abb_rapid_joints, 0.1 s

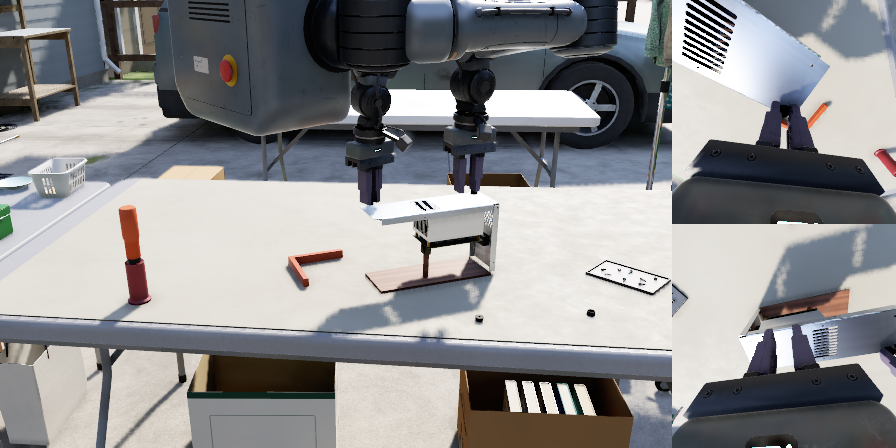R joints 90 23 -101 105 -80 -3 102, 429 -80 221, 0 0 -100, -94 34 0, 24. L joints 96 15 -115 128 -67 -10 -71, 288 65 190, 0 0 -100, -100 0 0, 14. Torso joints 483. Base. Camera -580 -965 642, 56 75 -36, 79 -61 -2
T_ROB_R: MoveAbsJ [90.0,23.2,-100.7,105.0,-79.8,-2.7,101.7], vmax, fine, tool0;
T_ROB_R: g_MoveTo 24.4;
T_ROB_L: MoveAbsJ [96.3,15.5,-115.3,127.9,-67.5,-9.5,-70.8], vmax, fine, tool0;
T_ROB_L: g_MoveTo 14.0;
Set_torso [483.0];
Set_base [0.0,0.0,0.0];

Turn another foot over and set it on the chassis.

T_ROB_L: MoveAbsJ [95.9,15.2,-115.6,127.5,-67.3,-9.9,-70.9], vmax, fine, tool0;
T_ROB_L: g_MoveTo 0.5;
Set_base [0.0,0.1,0.0];
